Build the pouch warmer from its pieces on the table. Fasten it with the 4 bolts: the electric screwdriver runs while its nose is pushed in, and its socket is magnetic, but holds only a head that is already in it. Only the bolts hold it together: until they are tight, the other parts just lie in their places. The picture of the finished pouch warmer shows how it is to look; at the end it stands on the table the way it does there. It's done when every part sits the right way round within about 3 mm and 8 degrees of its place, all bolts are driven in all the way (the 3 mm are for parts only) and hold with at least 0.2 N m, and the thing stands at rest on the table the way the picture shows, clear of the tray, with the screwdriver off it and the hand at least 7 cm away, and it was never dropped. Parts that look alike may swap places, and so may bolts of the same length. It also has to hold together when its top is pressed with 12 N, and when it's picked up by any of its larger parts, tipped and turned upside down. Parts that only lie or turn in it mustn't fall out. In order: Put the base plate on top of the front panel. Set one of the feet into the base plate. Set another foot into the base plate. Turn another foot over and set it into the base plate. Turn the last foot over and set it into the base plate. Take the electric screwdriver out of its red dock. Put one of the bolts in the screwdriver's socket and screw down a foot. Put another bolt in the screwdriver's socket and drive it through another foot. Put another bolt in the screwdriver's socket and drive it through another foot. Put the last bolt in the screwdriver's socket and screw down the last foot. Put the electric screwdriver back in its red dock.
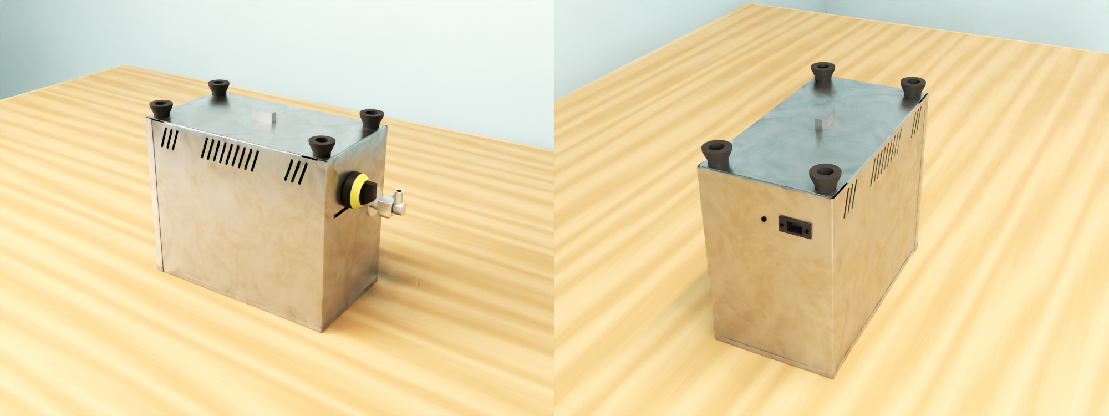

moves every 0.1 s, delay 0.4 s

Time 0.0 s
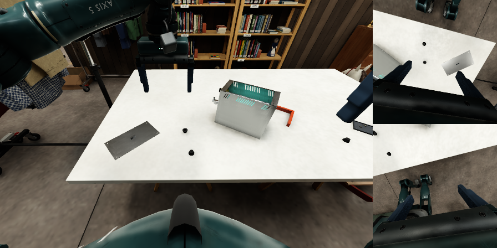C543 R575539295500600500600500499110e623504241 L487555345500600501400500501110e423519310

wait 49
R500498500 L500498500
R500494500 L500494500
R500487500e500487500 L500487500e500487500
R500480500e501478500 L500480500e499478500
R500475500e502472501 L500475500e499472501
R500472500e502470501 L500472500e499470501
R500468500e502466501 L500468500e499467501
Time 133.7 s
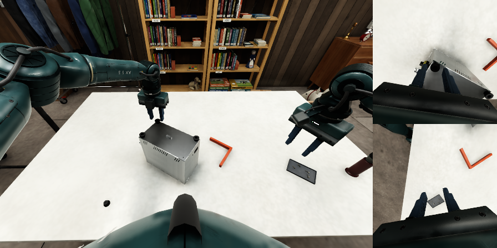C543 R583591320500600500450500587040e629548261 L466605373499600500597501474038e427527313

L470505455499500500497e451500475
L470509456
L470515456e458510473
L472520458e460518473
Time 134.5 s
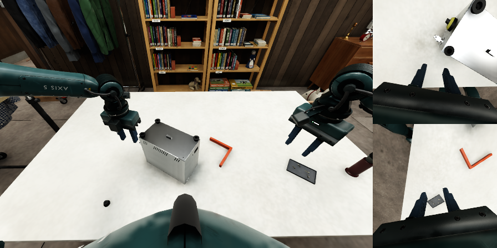C543 R583591320500600500450500587040e629548261 L442608339499600500597501474040e390524295

L477535466
L478536467e481527471
Re500500500 L479537468
L480539470e487523475
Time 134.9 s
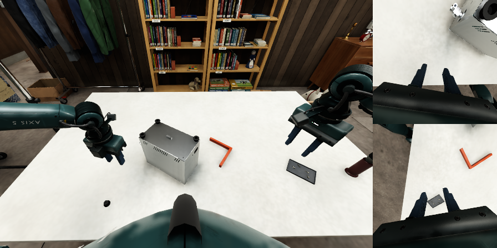C543 R583592320500600500450500587040e629548261 L432621324499600500597501474040e378534283

Re500494499 L482539474
L487536480e495519487
L493525490
L497517495
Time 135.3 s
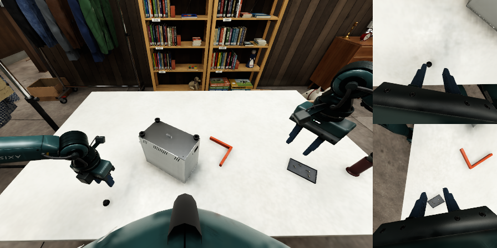C543 R583590320500600500450500587040e629548261 L423635311499600500597501474040e371542273

L499505500
hold
L500500499
hold
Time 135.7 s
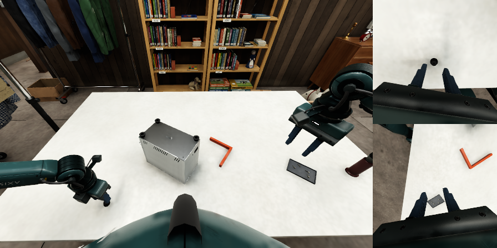C543 R583591320500600500450500587040e629548261 L419648305499600500596501474040e370548270

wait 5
L500500500500501500500
hold
hold
hold
hold
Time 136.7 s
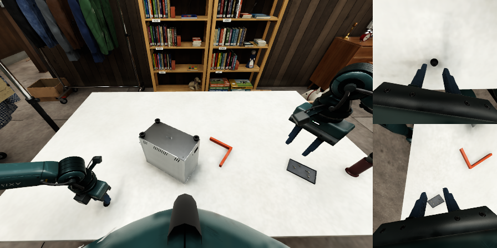C543 R583591320500600500450500587040e629548261 L419648305499600500596501474040e370549270

L499506501
L498514501
L499517500
L499514499e502510500
L500511499
L499511500
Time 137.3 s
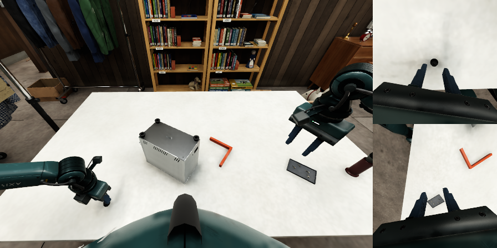C543 R583591320500600500450500587040e629548261 L419649305499600500596501473040e371550271

L500508501
hold
hold
L501500499500500500460
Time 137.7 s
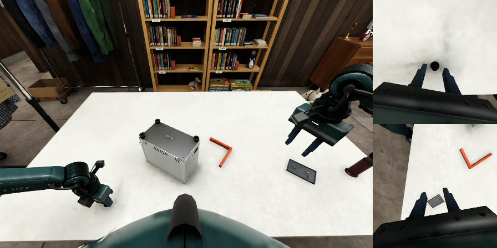C543 R583592320500600500450500587040e629548261 L418656305499600500596501473040e372554272

hold
L500500500
hold
hold
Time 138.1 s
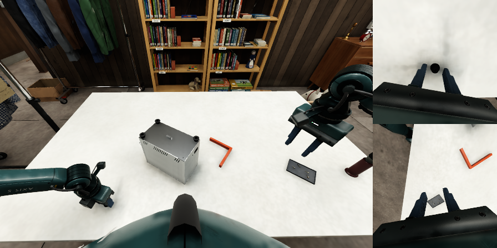C543 R583592320500600500450500587040e629548261 L418657305499600500596501473040e372554272

hold
hold
hold
hold
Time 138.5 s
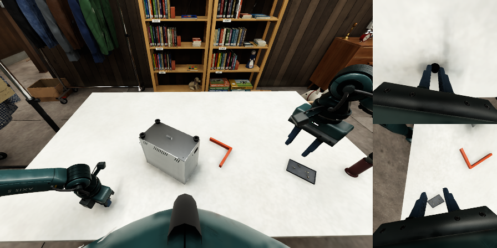C543 R583592320500600500450500587040e629548261 L418657305499600500596501473017e372554272

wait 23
R497501499500500501500 L501498500500500499500
R488504498500499507500 L504489500500500497500
R477507496501498514500 L511478501501502494500
R465511493502497521500 L524470502502504487500
R456514492502496527500 L537468503503506480500
R452514491502496530500 L546470503504508474500
R451513491502496530500 L552473503504510471500
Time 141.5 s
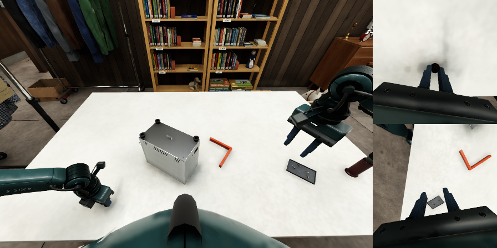C543 R580593319493600500449496586040e629548259 L420655305502600500596498473017e371552270

R451513491503496530500 L554475503504510469500
R451513491503496531500 L554475503505509468500
R451513492503496531500 L553474503506508468500
R452512492504497531500 L553473503507507469500
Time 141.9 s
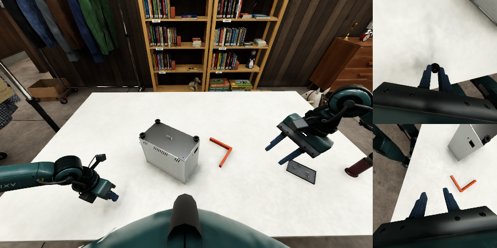C543 R562598316457590502450474583040e630549254 L435642306531595503589472463017e368550265

R453511492504497531500 L552473502508506469500
R454511492504497531500 L552472502509506469500
R453510492504498531500 L551472502510505469500
R453510492504499529500e478552506 L550471502510504469500e516543503
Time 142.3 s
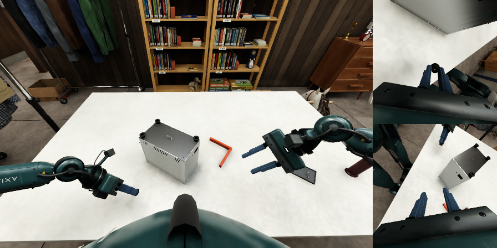C543 R541603313423564502462451579040e629556254 L458632306569572501563441450017e369555266

R454508493504499525500 L547472502510503470500
R458506494504499519500 L543474502509503473500
R467503496503499512500 L533482501506502481500
R478501498501500506500 L523490501503501489500
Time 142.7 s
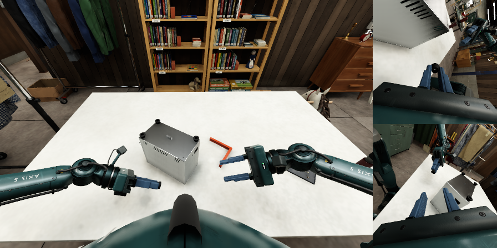C543 R522607309403525502485435574040e623574257 L479620307594535501528427438017e374569267

R489500500 L512496501
L505499500501500499500
hold
hold
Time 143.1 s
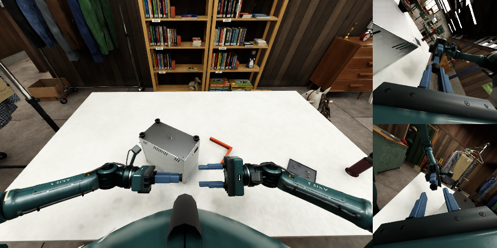C543 R506609308400500501500430571040e613588258 L495610307600503499502429430017e383583268

hold
hold
hold
hold
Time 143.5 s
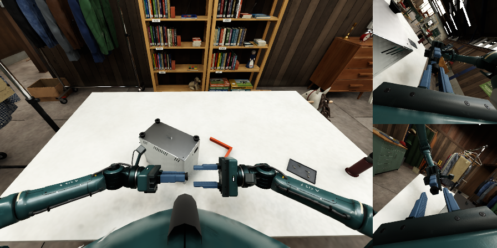C543 R504609308400500501501430571040e613588259 L497610307600501499500430429017e384584269

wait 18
R495501499
R488502499
R485502500
R486501501
R492500500
hold
R500500500
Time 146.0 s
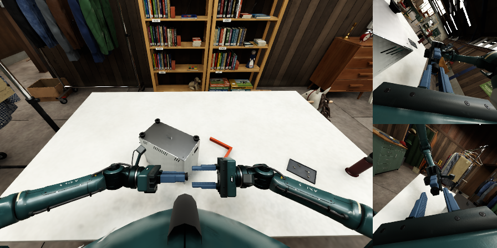C543 R501609307400500501501430571040e611590260 L497610307600501499500430429017e384584269

R500500500500500500460
hold
hold
hold
